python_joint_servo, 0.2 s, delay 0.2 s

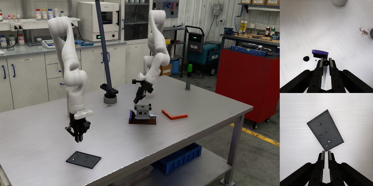R joints -34 37 -16 95 13 50 13, 502 -524 113, 0 0 -100, 0 -100 0, 9. L joints 34 31 4 108 -43 50 -60, 346 -24 143, -25 -43 -87, -87 50 1, 14. Camera 1560 -1043 804, -71 61 -36, 64 77 4
right.servo_j([-0.601, 0.648, -0.286, 1.655, 0.225, 0.872, 0.226])
right.gripper.move(0.009)
left.servo_j([0.595, 0.540, 0.068, 1.878, -0.750, 0.874, -1.049])
left.gripper.move(0.014)

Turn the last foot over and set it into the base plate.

right.servo_j([-0.615, 0.613, -0.320, 1.607, 0.225, 0.958, 0.311])
left.servo_j([0.592, 0.558, 0.062, 1.879, -0.760, 0.859, -1.035])
left.gripper.move(0.000)
